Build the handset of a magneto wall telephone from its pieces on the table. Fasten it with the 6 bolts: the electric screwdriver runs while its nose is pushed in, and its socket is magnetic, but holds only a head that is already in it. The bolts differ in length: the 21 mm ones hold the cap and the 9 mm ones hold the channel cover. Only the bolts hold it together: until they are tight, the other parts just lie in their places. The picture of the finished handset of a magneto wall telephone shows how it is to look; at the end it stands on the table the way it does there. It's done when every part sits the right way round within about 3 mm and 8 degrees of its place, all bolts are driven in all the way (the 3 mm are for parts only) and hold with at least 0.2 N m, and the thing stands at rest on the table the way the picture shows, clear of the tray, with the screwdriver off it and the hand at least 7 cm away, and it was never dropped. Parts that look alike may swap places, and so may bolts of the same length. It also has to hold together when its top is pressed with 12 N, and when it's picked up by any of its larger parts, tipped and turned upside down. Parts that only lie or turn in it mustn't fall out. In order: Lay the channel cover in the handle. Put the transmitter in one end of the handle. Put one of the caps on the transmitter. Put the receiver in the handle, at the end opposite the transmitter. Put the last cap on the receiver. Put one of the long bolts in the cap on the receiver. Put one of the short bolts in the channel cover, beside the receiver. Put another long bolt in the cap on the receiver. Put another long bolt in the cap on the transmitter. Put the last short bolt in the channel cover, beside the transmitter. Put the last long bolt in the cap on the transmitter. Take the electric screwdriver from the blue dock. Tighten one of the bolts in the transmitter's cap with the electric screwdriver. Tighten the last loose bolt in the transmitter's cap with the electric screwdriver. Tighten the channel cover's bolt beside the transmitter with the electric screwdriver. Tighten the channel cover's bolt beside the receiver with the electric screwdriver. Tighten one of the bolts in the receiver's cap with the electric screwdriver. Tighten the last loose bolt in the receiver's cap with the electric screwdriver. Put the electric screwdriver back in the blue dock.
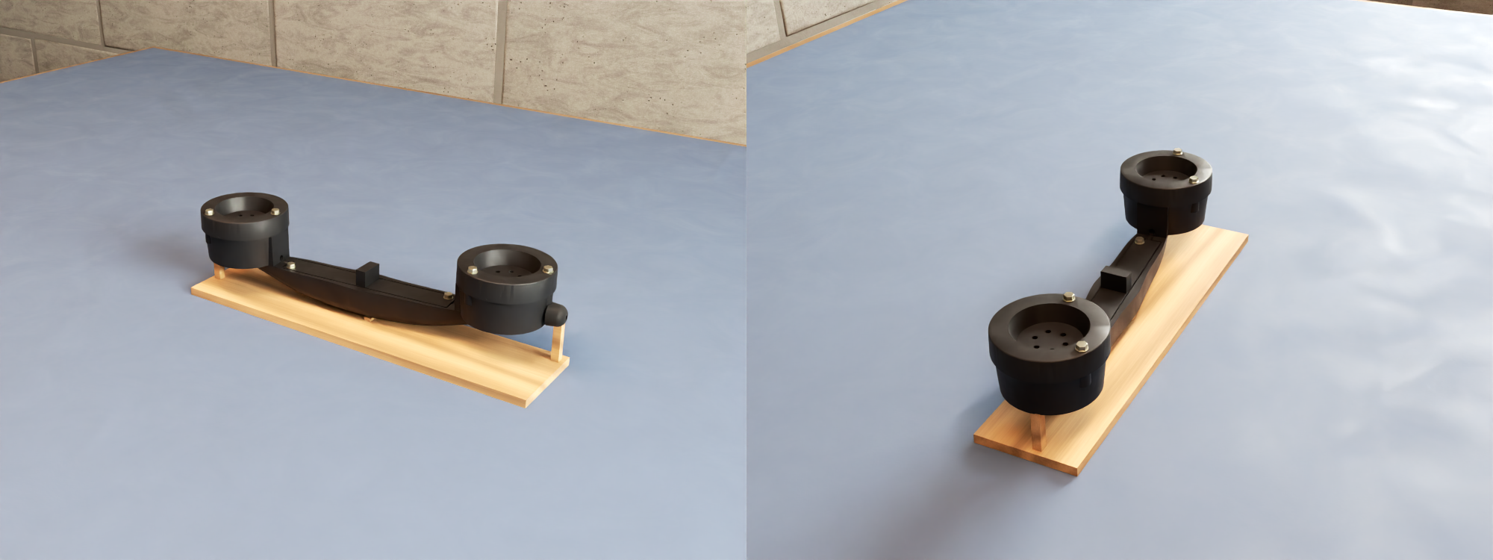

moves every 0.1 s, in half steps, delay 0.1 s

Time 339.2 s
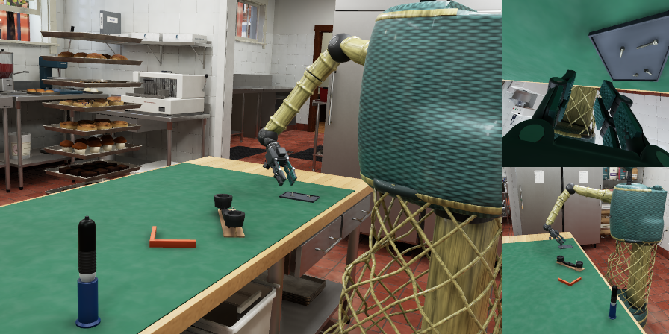C511 R544605750533562429591500541040e593472767

R518512542489534496500
R519514540489534496500e558540528
R520516537488532499500
R520516537488532499500
R515512537491530500500
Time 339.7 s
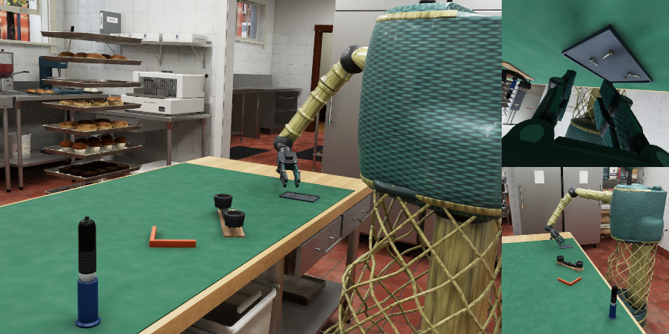C511 R549609761509553416599500511040e608483775

R510508526493522499500
R507504514496514500500
hold
hold
R499500498
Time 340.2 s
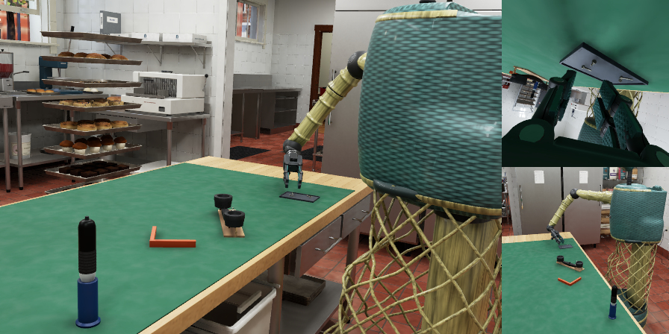C511 R551610765499550413600500500040e614486776

hold
hold
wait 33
R499500498500500500494
R500504500
R500506500500500500490
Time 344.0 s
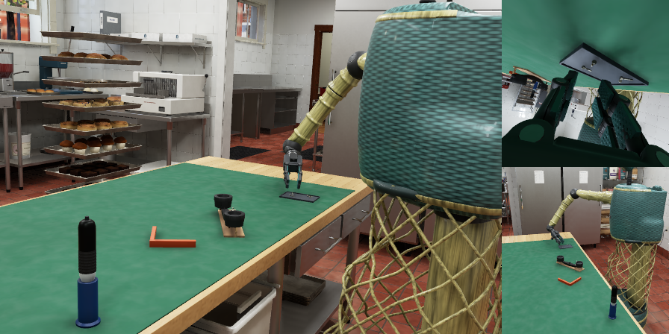C511 R551611766500550413600500500034e613487776

R499508498
R499508498500500500493
R502508499
R500508500500498500497
R500510500
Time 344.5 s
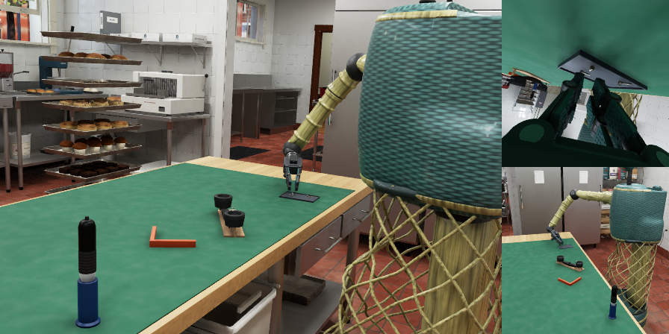C511 R551613766500550413600500500013e612489776

R499510498
R499508498
R499508498
R499508498
R499506498
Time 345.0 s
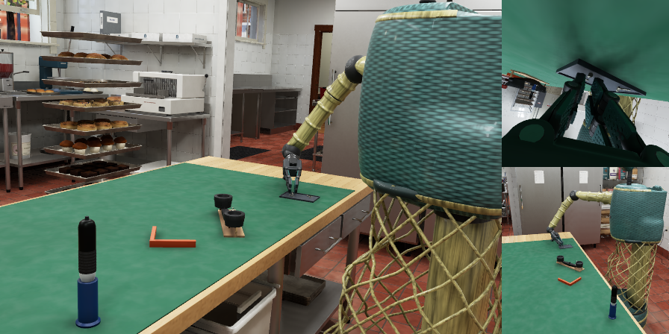C511 R551616765500549413600500501013e611491776

R500502500
R500502500
R500504500
R499500498
hold
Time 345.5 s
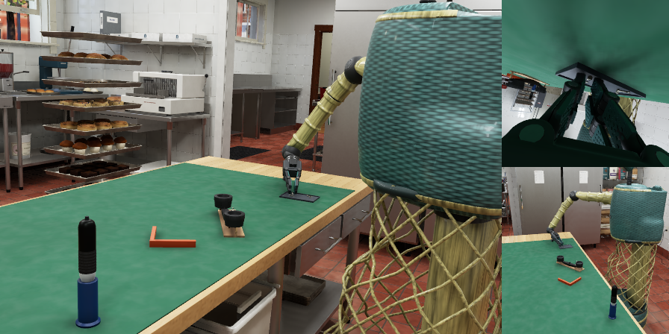C511 R551616766500549413600500501013e611492776

hold
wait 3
R500500500
hold
R500498500502500499494
R500498500502500499494
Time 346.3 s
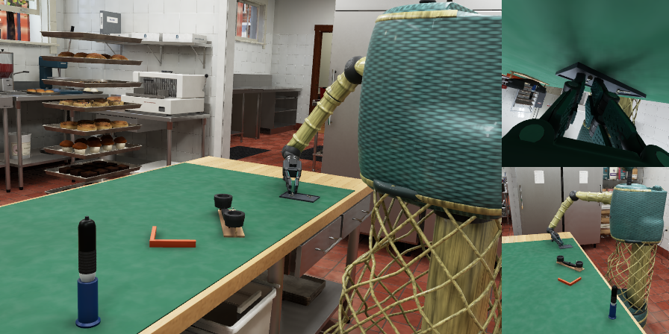C511 R551616766500550413600500501007e611491776

R500498500500500500493
hold
hold
R499500498
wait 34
R499496498
R499488498
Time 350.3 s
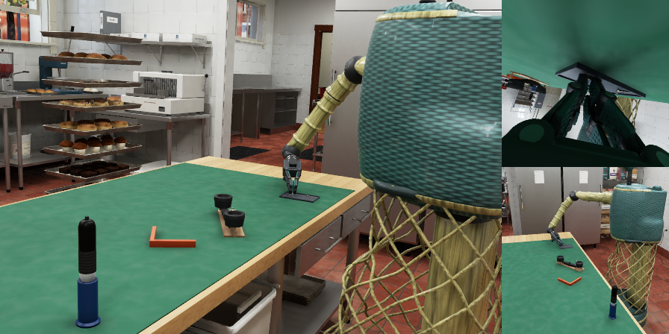C511 R551616766500550413600500501006e611491776

R500480496
R498472487503494501500
R492470475507486501500
R485476460511476499500
R484484448513470500500
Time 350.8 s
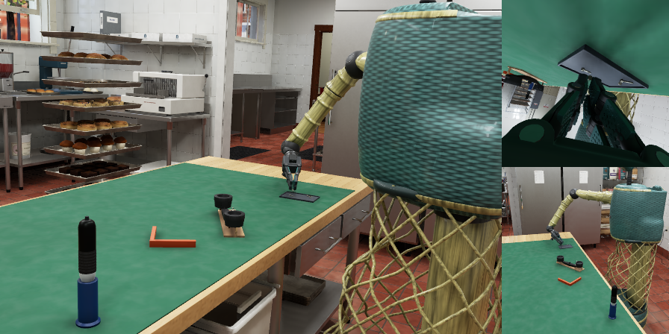C511 R550610762506553415600501507006e608482774

R481486442514466502500
R480484445512466503500
R482486444512466503500
R482488444513468505500e450460471
R480488445514468507500
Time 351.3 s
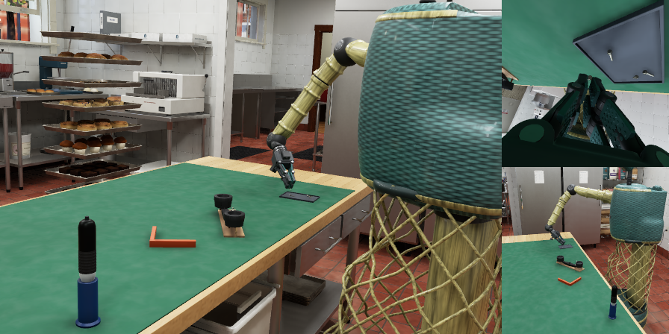C511 R545607747529563428593500538006e593471767

R482486444512468507500
R480486445512466507500
R480490445512466507500
R479488446511468508500e452464459
R480488445511468508500
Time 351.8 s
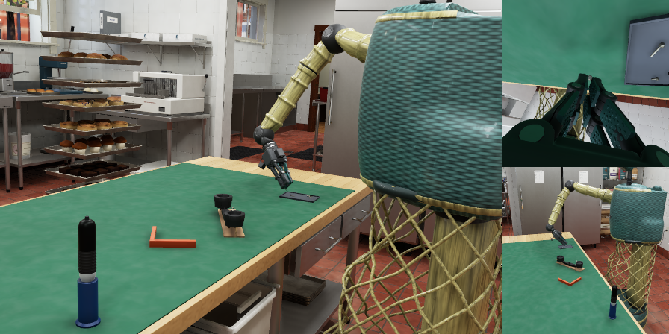C511 R540604732544573448576500565006e579460756

R480488445510468511500
R480490443510468511500
R478490444510468511500e456468455
R479492446508468512500
R480492445506466513500
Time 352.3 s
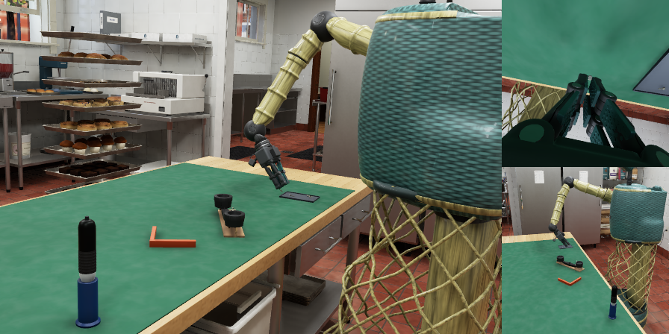C511 R534601716549582470553500585006e566450743

R481490442506466513500
R479488441506468513500
R479490441504468513500
R478490444502468514500
R479492446502468514500e474474450
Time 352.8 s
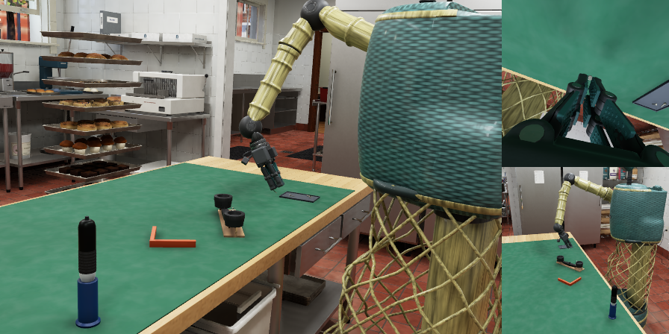C511 R529599701545589489523500597006e556441727

R476492445502468514500
R478494444500468513500
R478494444500468513500
R478494444501468515500
R480496443498468514500e481482451
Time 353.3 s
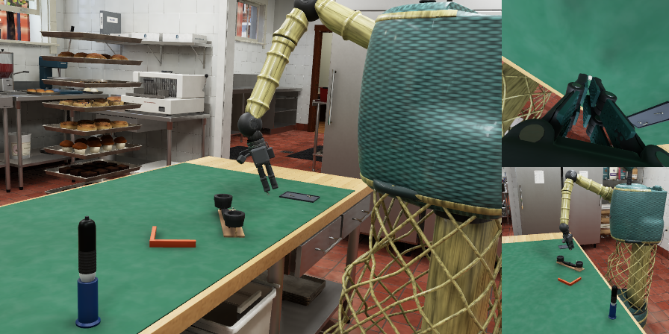C511 R522597686534594503493500600006e548435711

R479496441496468515500
R480494443496468515500
R480492443495468513500
R480492441495466513500e491486462
R482494444493468512500
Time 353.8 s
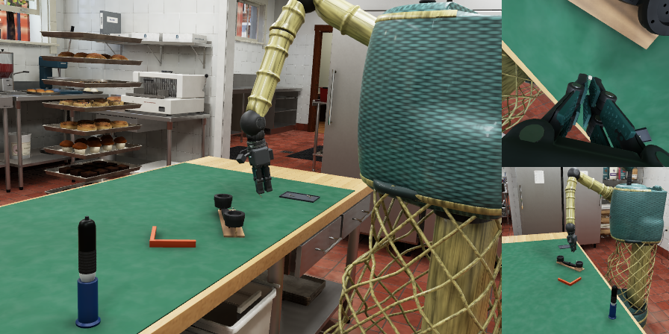C511 R517596670519598508462500593006e544430698

R480494445493468512500
R479494446493468512500
R479496441490468511500
R479496441490468511500
R478496444490468511500
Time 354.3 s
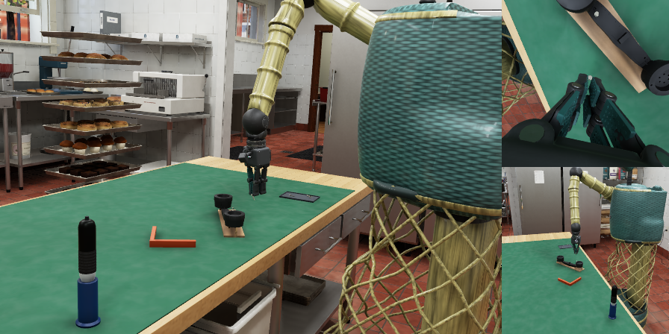C511 R511594654506600504436501576006e542428690

R479496441489466510500
R478496440489466510500
R476498441487468511500e493516508
R479500441486468509500
R481502442487468506500
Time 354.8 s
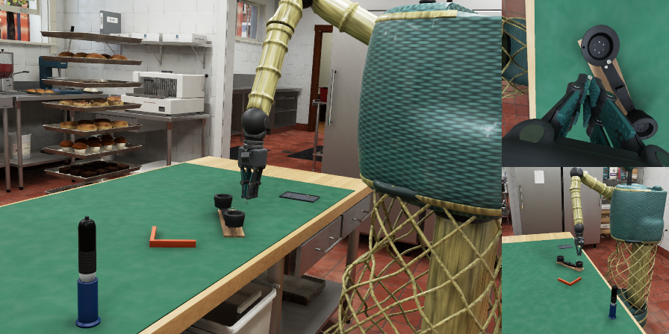C511 R505594638497600495415500552006e540432690

R482500444487470506500
R482498449487472506500
R487498464491480504500
R492500479494488501500
R496500491
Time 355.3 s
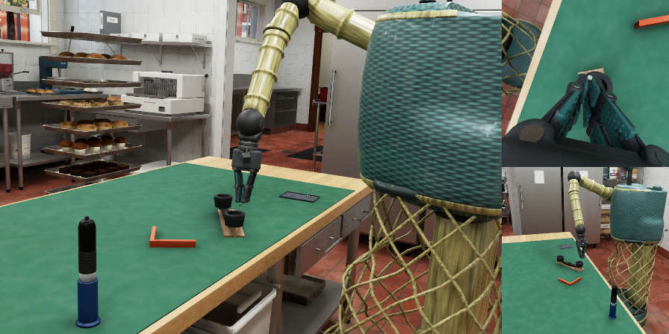C511 R500594625495599484405500530006e538439695

R499498498498498501500
hold
R502500499
hold
hold
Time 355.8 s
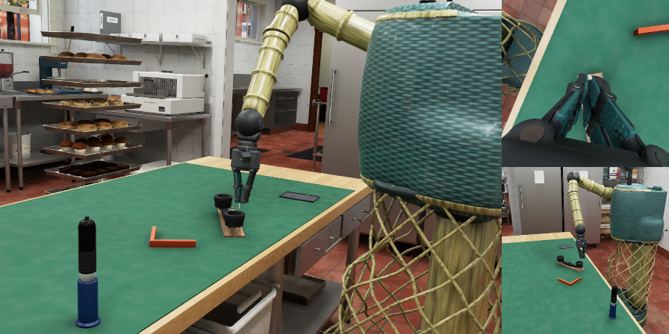C511 R500594624495598482404500528006e538439696

hold
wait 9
R501500502
R503502505
R505506511
R509510518e502502508
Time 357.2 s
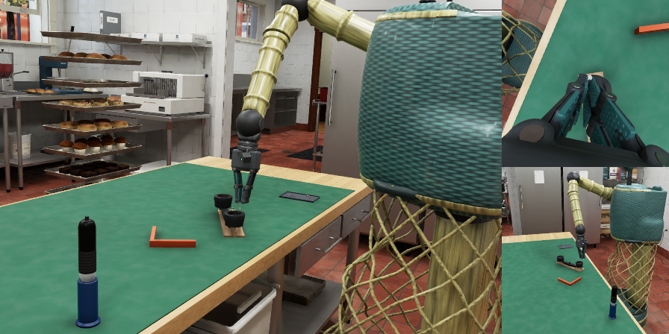C511 R501594626495598482404500528006e538439696

R513514523
R513516523
R509514518502502499500e499504503
R503510510
R500506504
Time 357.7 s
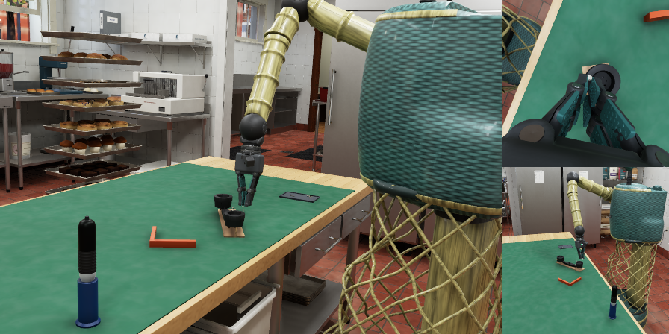C511 R503598631495598483404500529006e538440698

hold
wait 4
R500502500
R500504500
R499506498
hold
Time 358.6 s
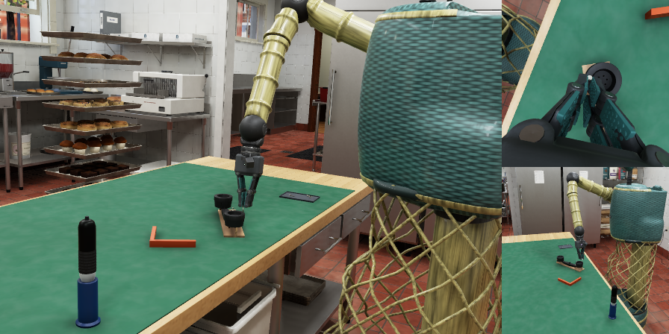C511 R503599631495598483404500529006e538441697

R502504499
R501504502
R500504500
R500504500
R500500500
